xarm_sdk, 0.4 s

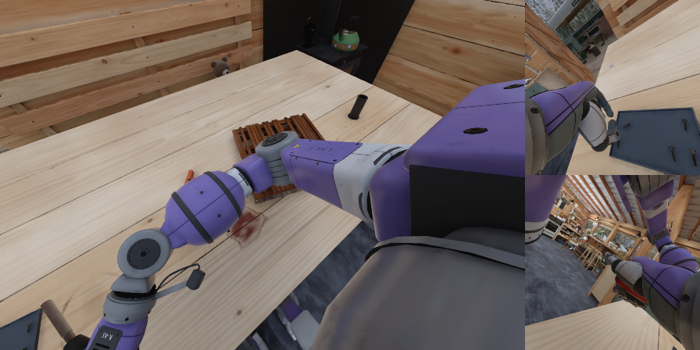R 177 199 92, -40 44 -81, -52 62 59, 0, tips 67 94 79, 21 35 72, 5 35 71, -11 33 66. L 423 483 44, 7 3 -100, -92 -39 -7, 1, tips 17 -35 106, 18 -58 108, 6 -43 74, -10 -40 66. Base. Head -38 55. Camera 159 -44 487, 45 -35 -82, -62 -79 0
right.set_servo_cartesian([177.0, 199.2, 92.2, 143.7, -1.2, -139.1])
right.set_gripper_position(0)
right.move_thumb(67.0, 94.2, 79.3)
right.move_index(21.5, 34.7, 71.8)
right.move_middle(4.7, 35.2, 71.4)
right.move_ring(-11.4, 33.2, 66.4)
left.set_servo_cartesian([423.0, 483.4, 44.3, -175.8, 0.1, -67.0])
left.set_gripper_position(5)
left.move_thumb(17.5, -35.3, 106.1)
left.move_index(18.4, -58.5, 107.8)
left.move_middle(6.4, -43.3, 74.2)
left.move_ring(-10.0, -40.2, 65.8)
base.move(0.0, 0.0, 0.0)
head.move(-38.0, 55.0)

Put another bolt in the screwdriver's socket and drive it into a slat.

right.set_servo_cartesian([177.3, 199.0, 92.8, 144.0, -1.0, -139.1])
right.move_thumb(63.6, 96.2, 79.4)
right.move_index(22.2, 35.3, 66.8)
right.move_middle(4.7, 38.0, 64.2)
right.move_ring(-11.3, 36.1, 59.5)
left.set_servo_cartesian([424.6, 479.5, 21.9, -175.8, 0.1, -67.0])
left.set_gripper_position(0)
left.move_thumb(17.5, -35.9, 105.5)
left.move_index(17.8, -58.5, 108.1)
left.move_middle(6.3, -43.3, 74.3)
left.move_ring(-9.9, -40.2, 65.9)
base.move(-0.1, 0.0, 0.0)
head.move(-37.9, 55.0)
